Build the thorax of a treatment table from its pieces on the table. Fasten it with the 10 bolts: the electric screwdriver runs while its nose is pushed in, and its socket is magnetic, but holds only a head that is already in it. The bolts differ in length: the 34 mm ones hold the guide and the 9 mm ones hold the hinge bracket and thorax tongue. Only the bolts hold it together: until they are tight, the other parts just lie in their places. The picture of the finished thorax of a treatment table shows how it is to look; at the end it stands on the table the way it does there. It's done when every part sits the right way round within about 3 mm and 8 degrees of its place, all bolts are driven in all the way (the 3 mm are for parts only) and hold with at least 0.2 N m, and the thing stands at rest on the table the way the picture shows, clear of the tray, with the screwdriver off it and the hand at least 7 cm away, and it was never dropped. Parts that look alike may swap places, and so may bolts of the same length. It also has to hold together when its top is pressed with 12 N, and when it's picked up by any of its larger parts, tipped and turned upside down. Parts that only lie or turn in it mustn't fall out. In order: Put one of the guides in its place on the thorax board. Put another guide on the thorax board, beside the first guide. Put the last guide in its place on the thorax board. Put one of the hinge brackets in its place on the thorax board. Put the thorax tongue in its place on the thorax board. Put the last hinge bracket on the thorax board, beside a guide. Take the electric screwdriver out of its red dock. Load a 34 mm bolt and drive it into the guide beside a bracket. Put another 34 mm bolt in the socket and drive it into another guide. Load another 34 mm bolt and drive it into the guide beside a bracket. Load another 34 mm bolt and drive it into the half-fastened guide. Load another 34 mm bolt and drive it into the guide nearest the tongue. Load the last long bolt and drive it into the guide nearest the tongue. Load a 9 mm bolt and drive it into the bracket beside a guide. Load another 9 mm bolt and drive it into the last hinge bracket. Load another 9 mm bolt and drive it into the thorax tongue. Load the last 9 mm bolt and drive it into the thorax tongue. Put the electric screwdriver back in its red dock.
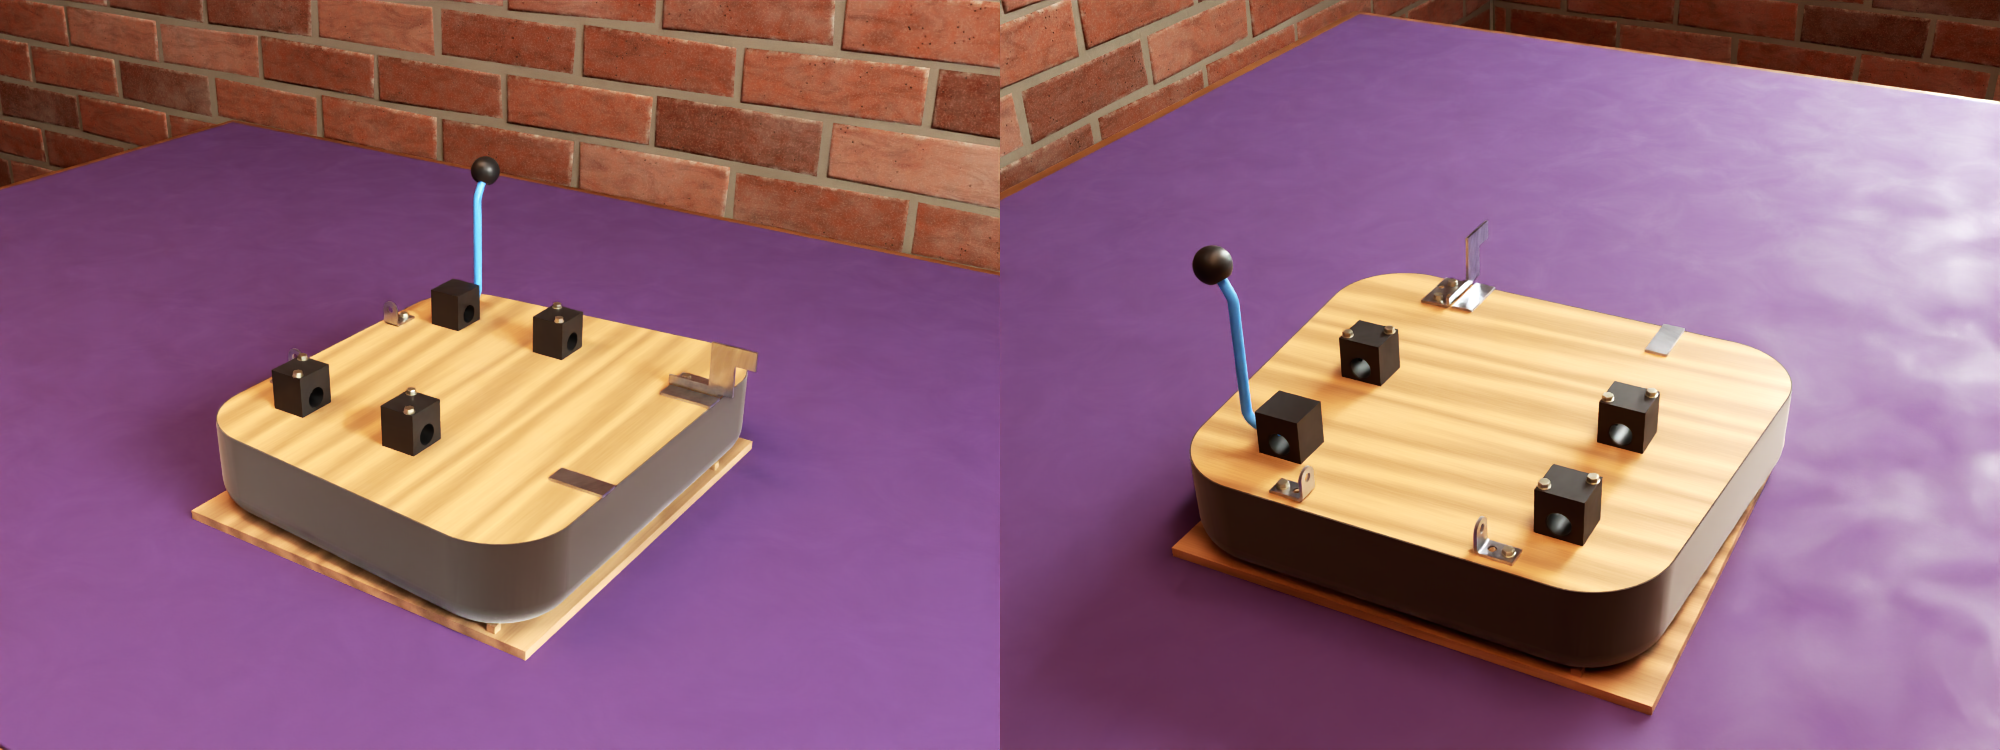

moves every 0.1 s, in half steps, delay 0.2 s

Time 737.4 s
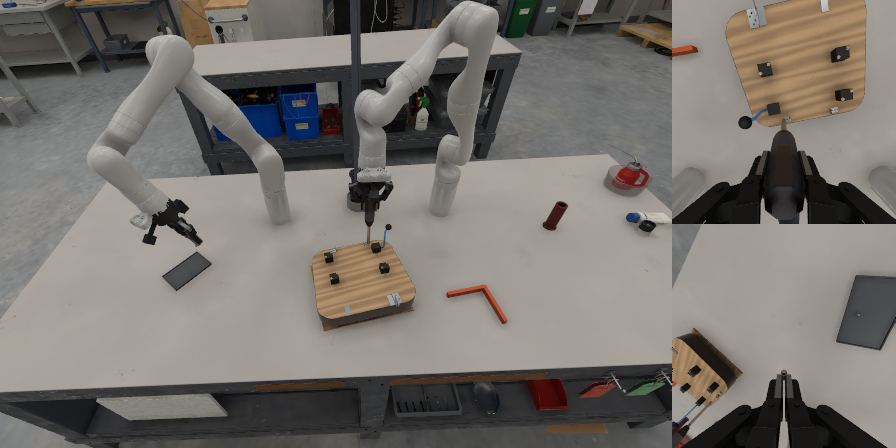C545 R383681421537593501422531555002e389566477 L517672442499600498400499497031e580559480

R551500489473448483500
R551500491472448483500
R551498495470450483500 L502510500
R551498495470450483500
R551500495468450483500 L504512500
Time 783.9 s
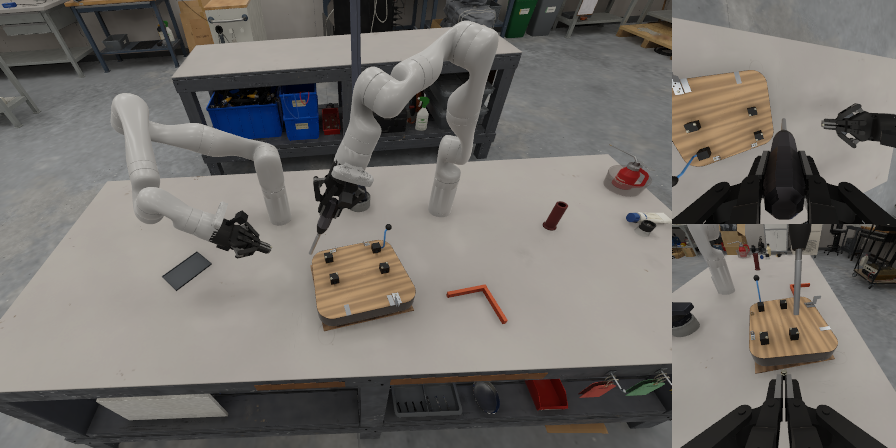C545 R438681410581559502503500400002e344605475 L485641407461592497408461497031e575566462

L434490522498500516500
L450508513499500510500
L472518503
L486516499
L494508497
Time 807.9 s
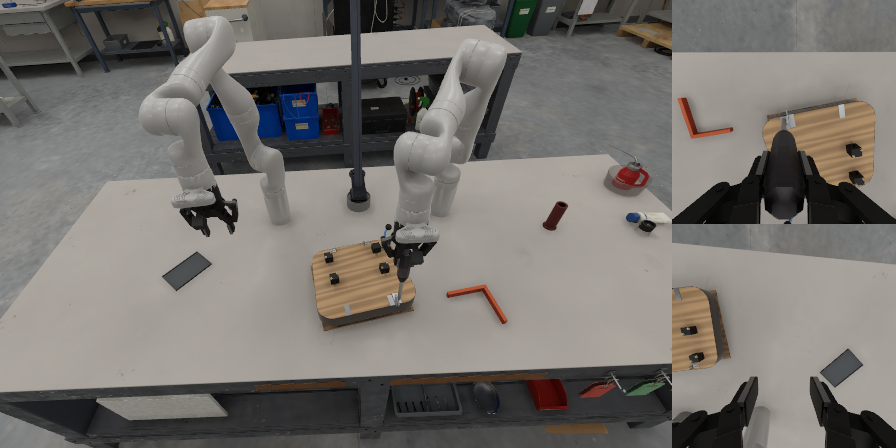C545 R414652401500600500401500489056e417558479 L535668383500600498400500497031e577571450

hold
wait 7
L500500500
L500504500
L500504500
hold
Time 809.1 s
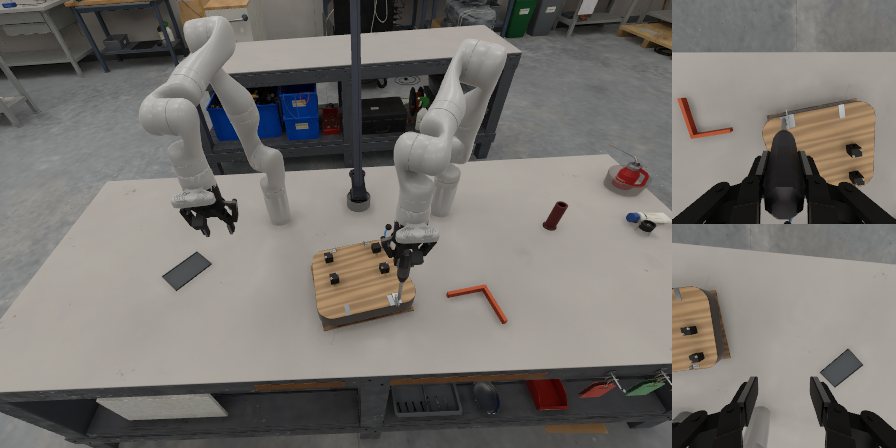C545 R414652401500600500401500489056e417558479 L535668383500600498400500497031e577571450

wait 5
L500500500
L502504500
L502510500
L502510500
hold
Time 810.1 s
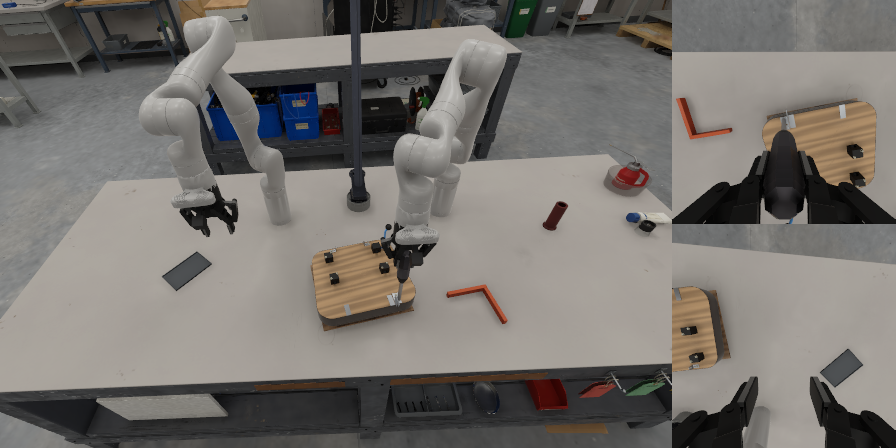C545 R414652401500600500401500489056e417558479 L535669383500600498400500497031e577571449

hold
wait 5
L500504504
L498502504
hold
L498502500
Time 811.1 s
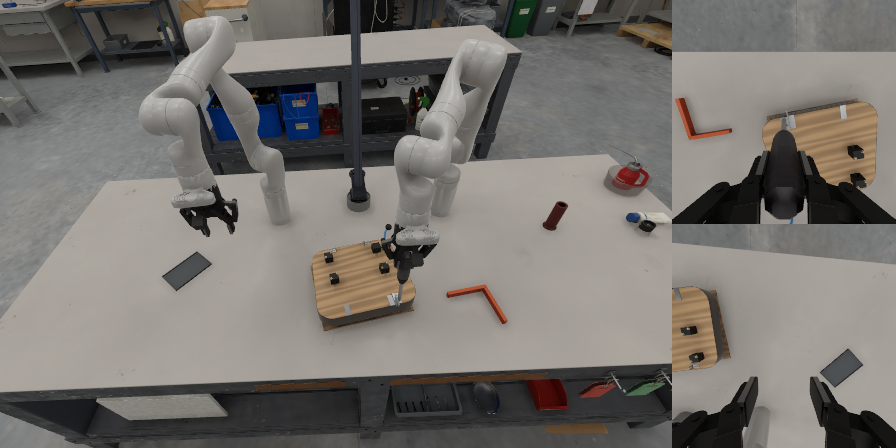C545 R414652401500600500401500489056e417558479 L535670383500600498400500497031e577571449

L500502496
L502502496
L504502498
L504502502
L502500504
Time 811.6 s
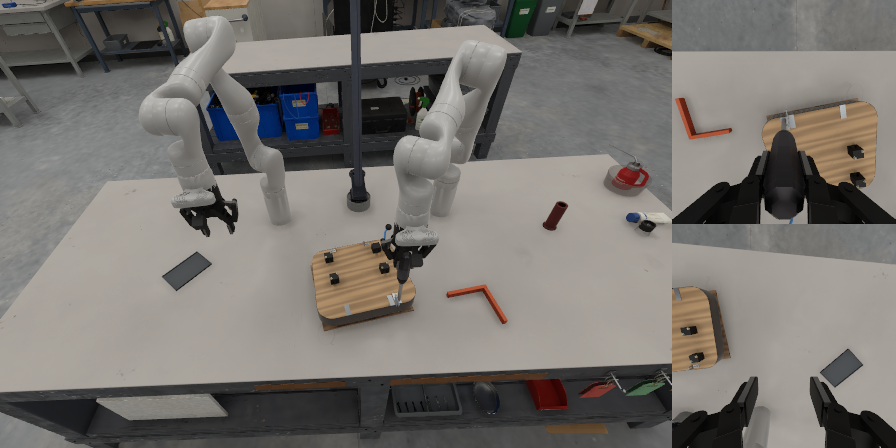C545 R414652401500600500401500489056e417558479 L535670383500600499400500497031e577572449

L500500504
L498500502
L496500500
L498502498
L500504498
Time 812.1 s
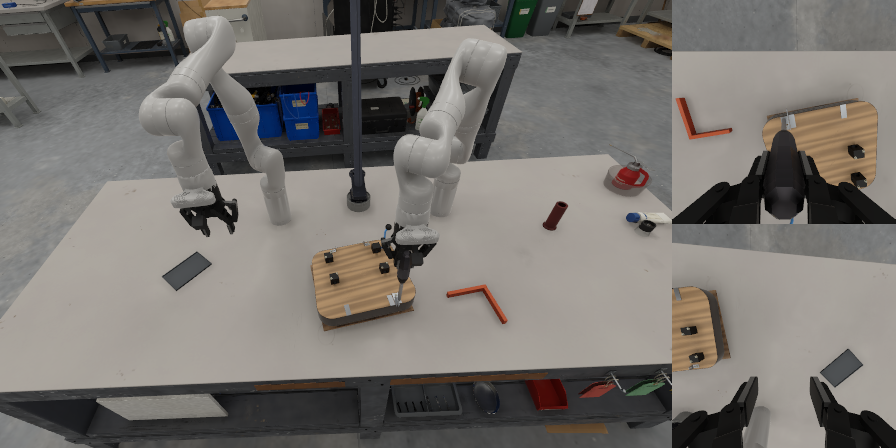C545 R414652401500600500401500489056e417558479 L535670384500600498400500497031e577571450

hold
L500504500
hold
hold
hold
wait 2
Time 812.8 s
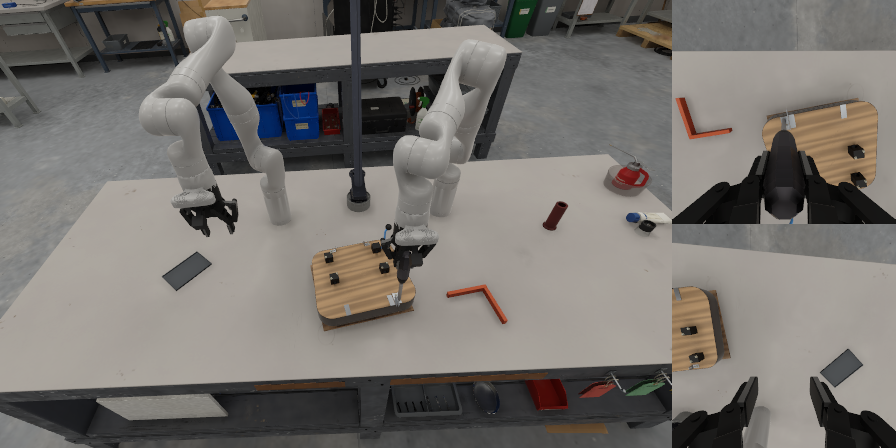C545 R414652401500600500401500489056e417558479 L535670384500600498400500497031e577571449

hold
hold
hold
L500498500
L498494500
L498490500
L498486500
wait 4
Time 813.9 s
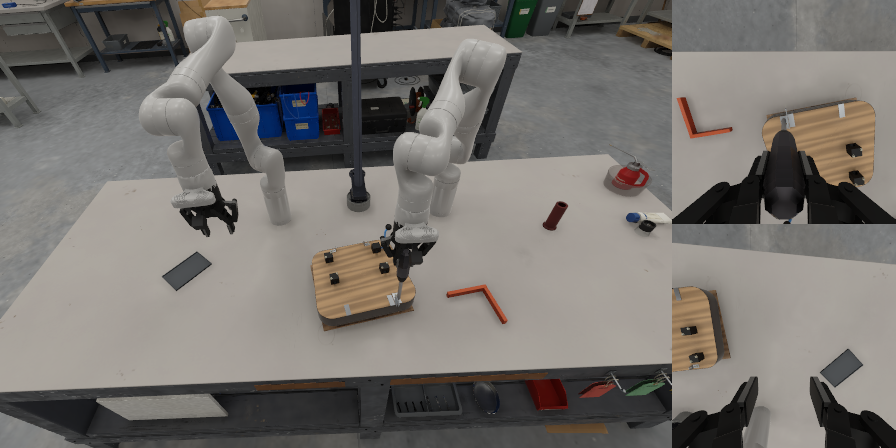C545 R414652401500600500401500489056e417558479 L535668384500600498400500497031e577571450

hold
hold
hold
hold
hold
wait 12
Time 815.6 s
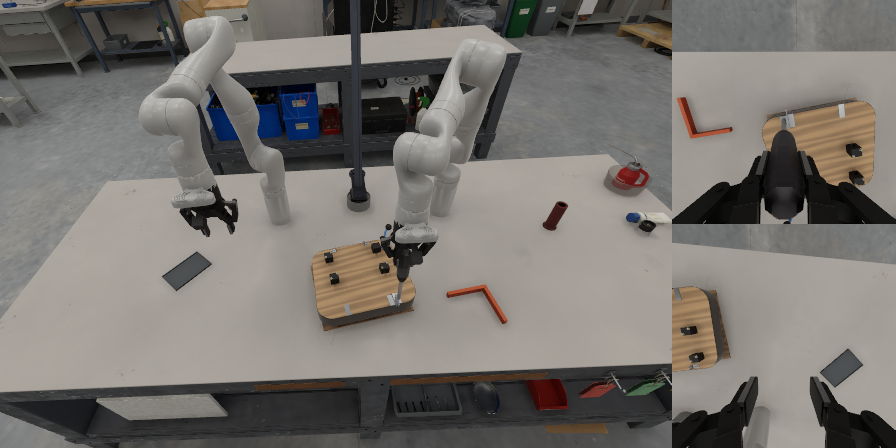C545 R414652401500600500401500489056e417558479 L535668384500600498400500497031e577571450

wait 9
L502500500
L502502498
hold
hold
hold
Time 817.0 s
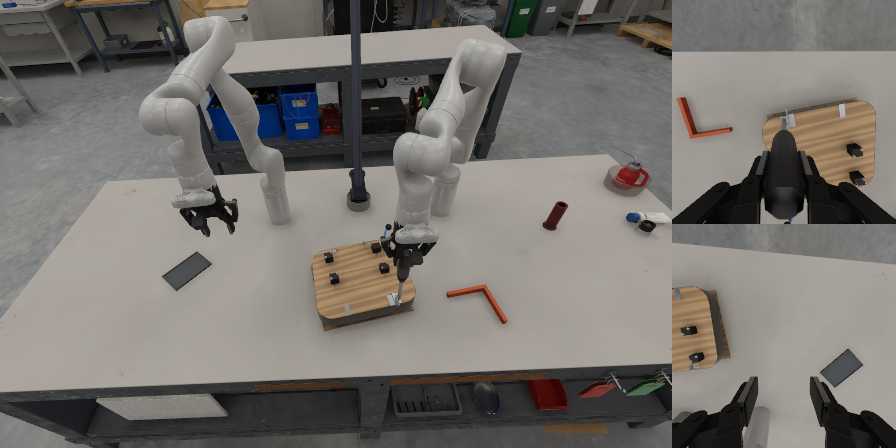C545 R414652401500600500401500489056e417558479 L535668384500600498400500497031e577571450

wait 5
L498500500
L498506500
L498510500
hold
hold
L500504502
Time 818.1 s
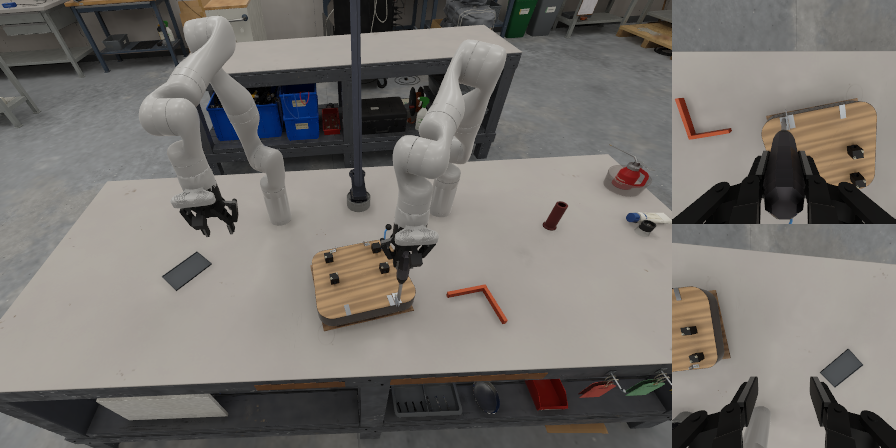C545 R414652401500600500401500489056e417558479 L535670383500600498400500497031e577572449

hold
hold
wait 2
L502502502
L504500502
L506500505
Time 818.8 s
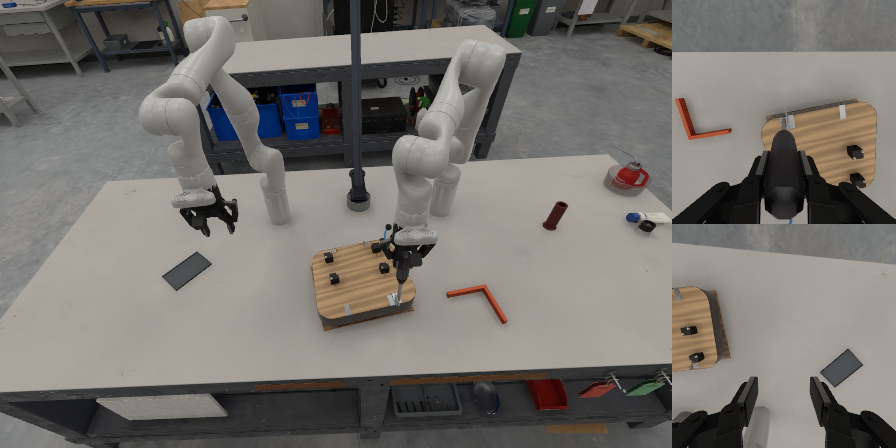C545 R414652401500600500401500489056e417558479 L535670383500600498400500497031e577571449

L502498504
L498498502
L496496498
L498498496
L501498494
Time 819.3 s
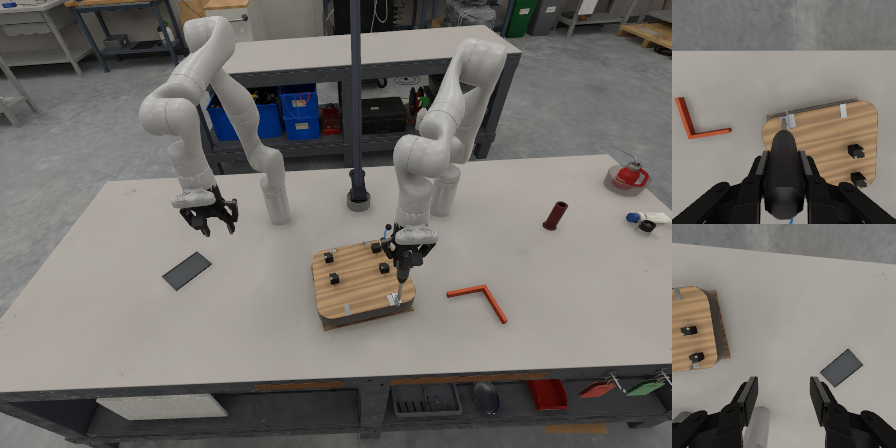C545 R414652401500600500401500489056e417558479 L535670384500600498400500497031e577571450

L503498494
L504496496
L504498500
L502496502
L500498502498500498500
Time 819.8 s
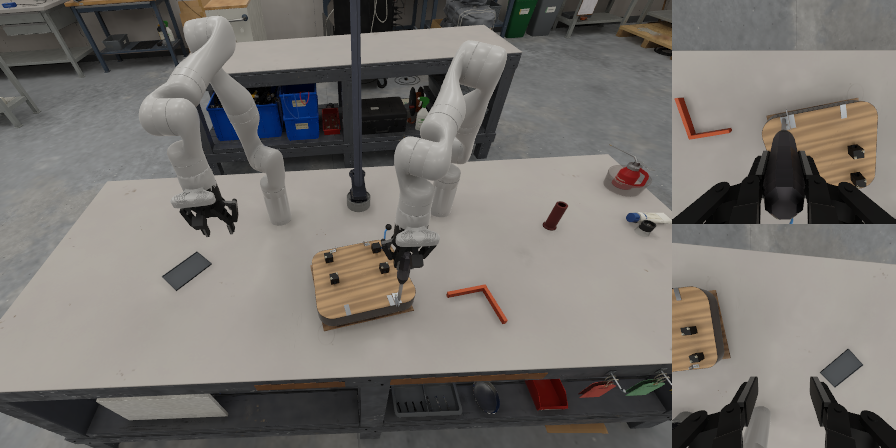C545 R414652401500600500401500489056e417558479 L536670383500600499400500497031e577572449

L500502502
L500504500
hold
hold
hold
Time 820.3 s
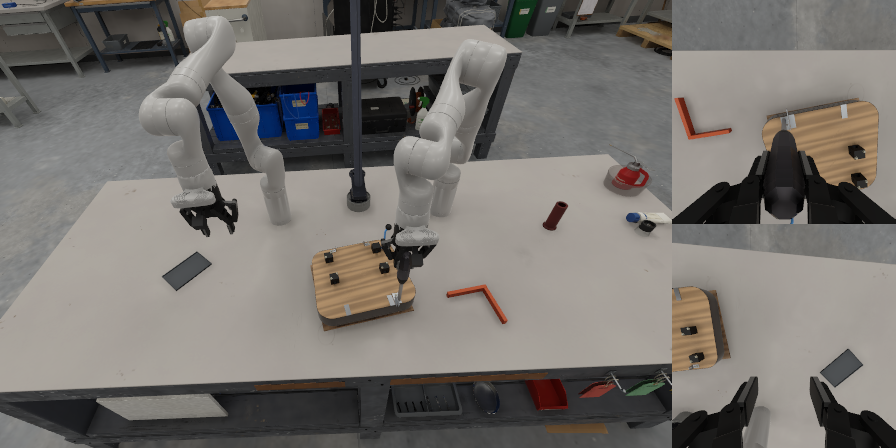C545 R414652401500600500401500489056e417558479 L535670384500600498400500497031e577571449

hold
hold
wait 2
L500500500
L500506500
L502510500
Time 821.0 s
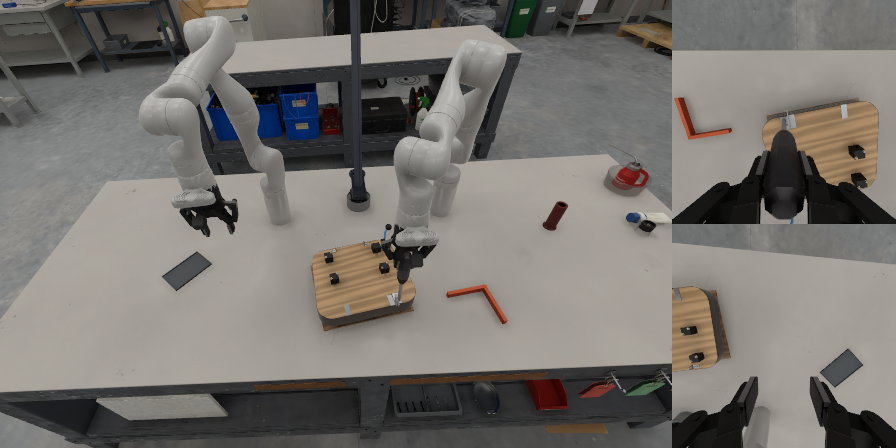C545 R414652401500600500401500489056e417558479 L535670384500600499400500497031e577571449

L504512502
L504514504
L504512504
hold
hold
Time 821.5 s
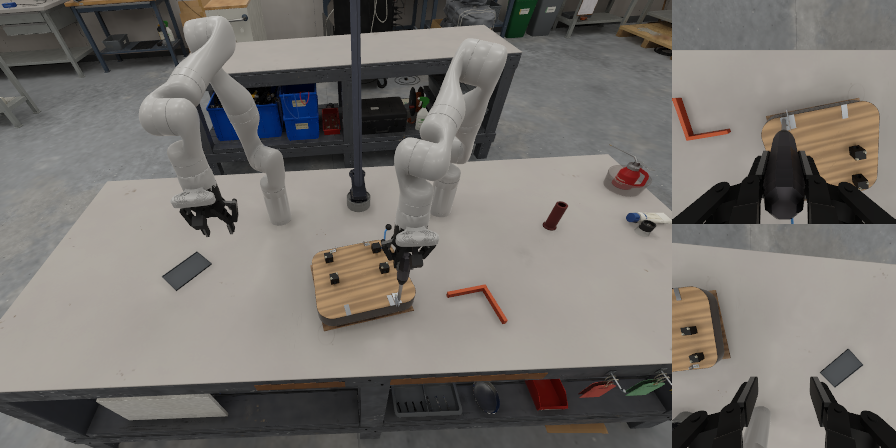C545 R414652401500600500401500489056e417558479 L536671384499600498400499497031e577571450

hold
hold
hold
hold
L502510500
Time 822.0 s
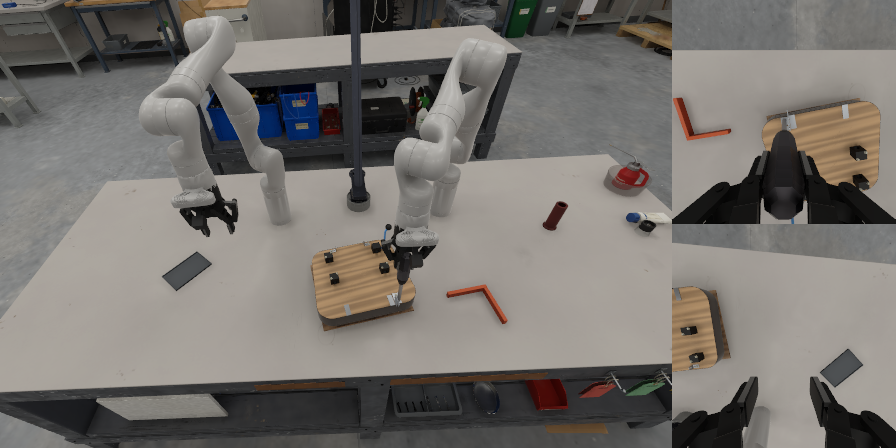C545 R414652401500600500401500489056e417558479 L536672384500600498400500497031e577571450

L502512500
hold
L500512502
hold
L502512502
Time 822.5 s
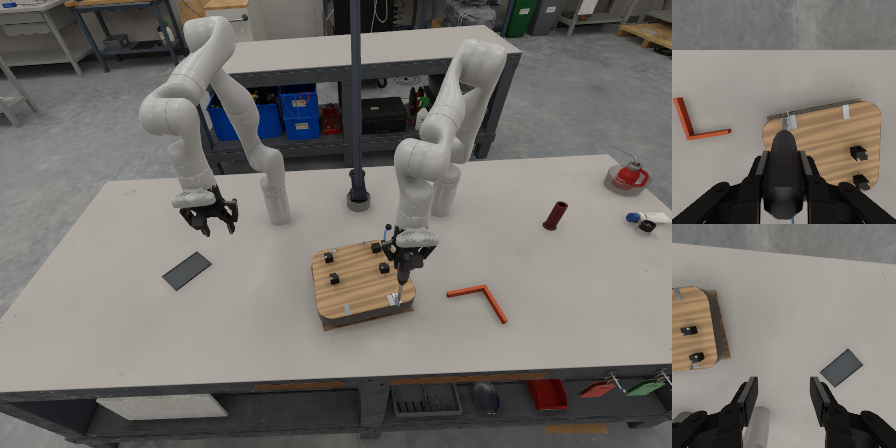C545 R414652401500600500401500489056e417558479 L536672384500600498400500497031e577571449

hold
L500510504
hold
hold
L502510502
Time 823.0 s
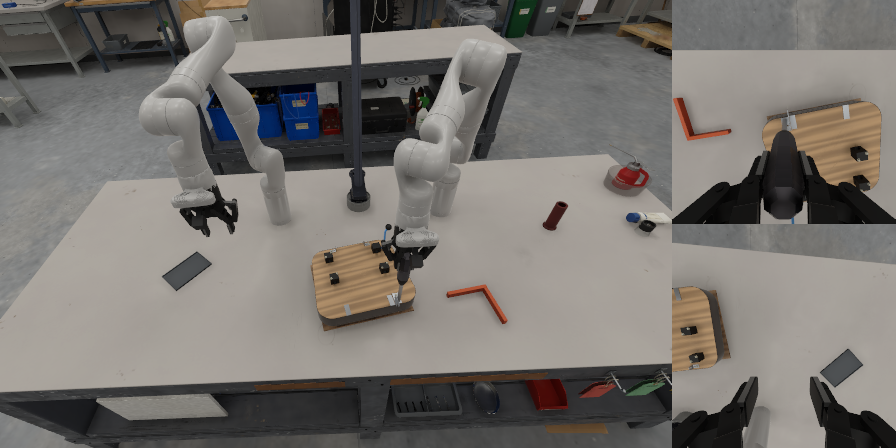C545 R414652401500600500401500489056e417558479 L536672384500600498400500497031e577571450

hold
L500510502
hold
hold
hold
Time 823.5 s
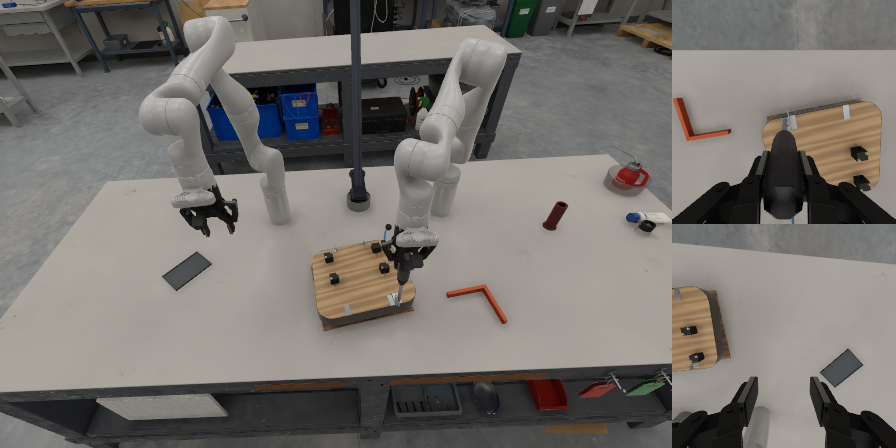C545 R414652401500600500401500489056e417558479 L536672384500600498400500497031e577571450

hold
hold
L500512502
L500512502
hold
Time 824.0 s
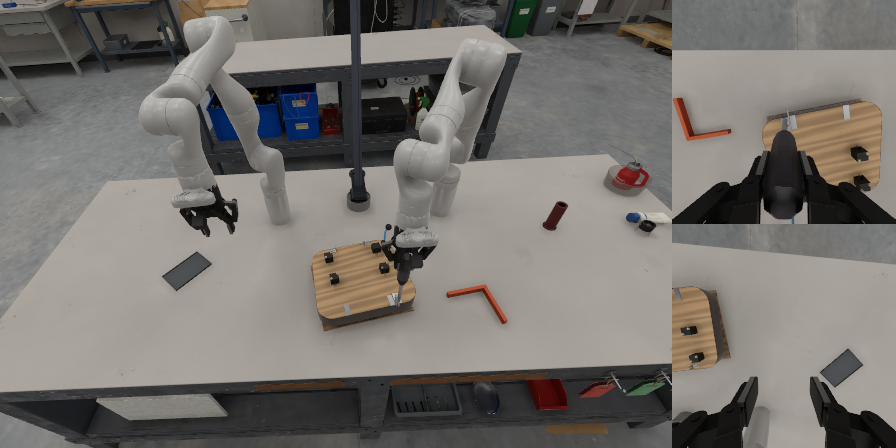C545 R414652401500600500401500489056e417558479 L536672384500600498400500497031e577571450

hold
L500512502
hold
hold
hold
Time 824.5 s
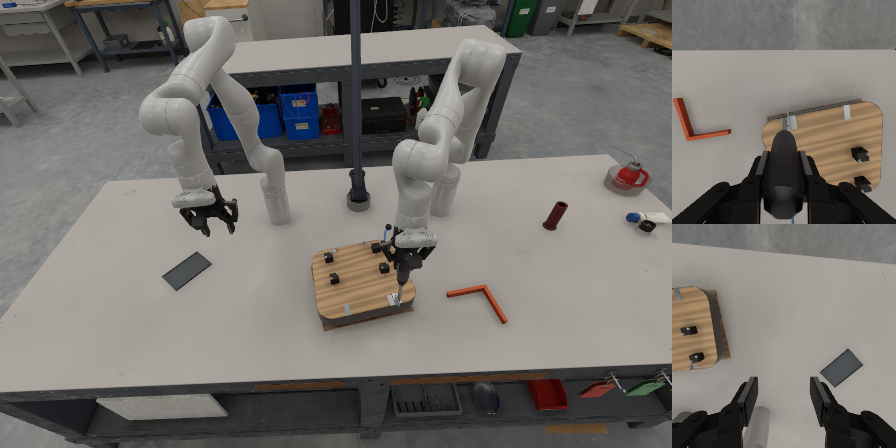C545 R414652401500600500401500489056e417558479 L536673384500600497400500497031e577571450

hold
L500512504
hold
hold
hold
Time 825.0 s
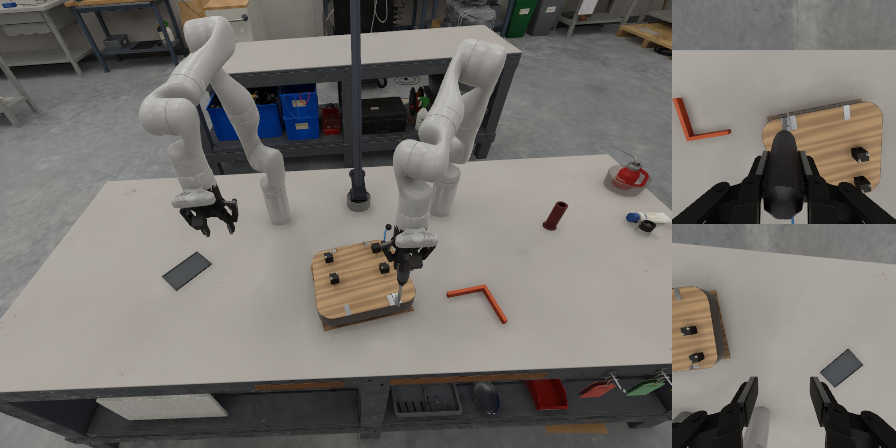C545 R414652401500600500401500489056e417558479 L536673384500600497400500497031e577571450

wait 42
L502510502
L500498502
L500478502
L498454502
L499428506
L519426512500498500500
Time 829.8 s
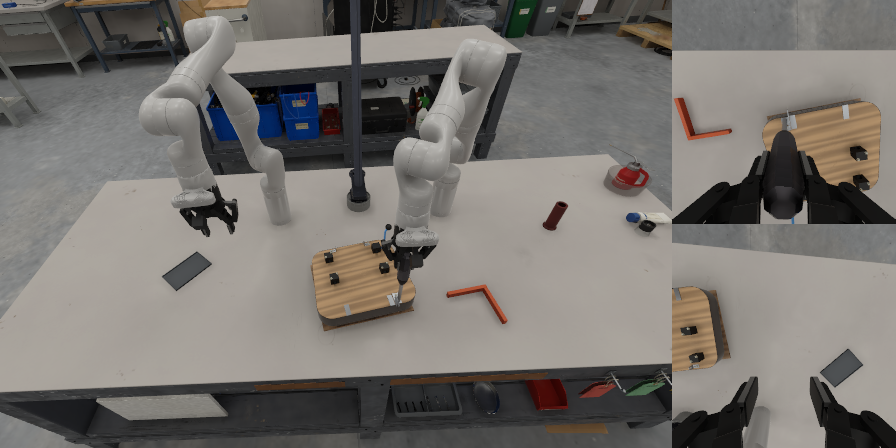C545 R414652401500600500401500489056e417558479 L536670384501600498400501497031e577571450

L546446525
L573470535500496500500
L584488546500496502500
L591496553500494500500
L593494555500494500500
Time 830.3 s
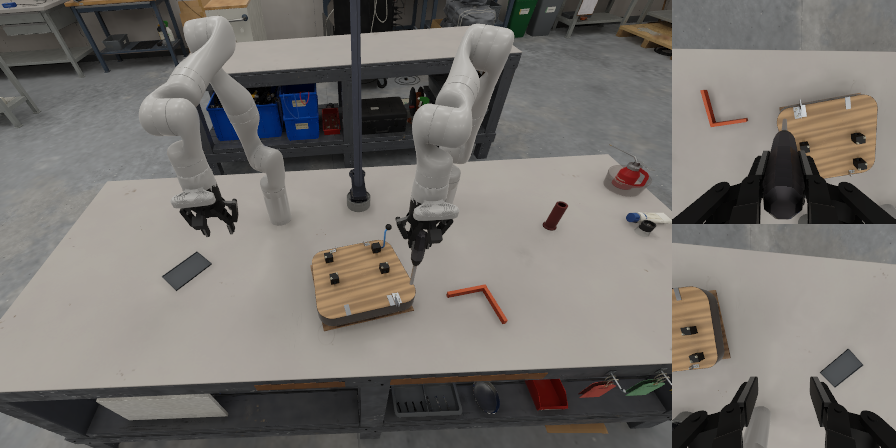C545 R414652401500600500401500489056e417558479 L547657390500600498400500495031e583566458

L593492553500496500500
L596494550502496500500
L594494549502494500500
L591494553500494498500
L593492555500494498500
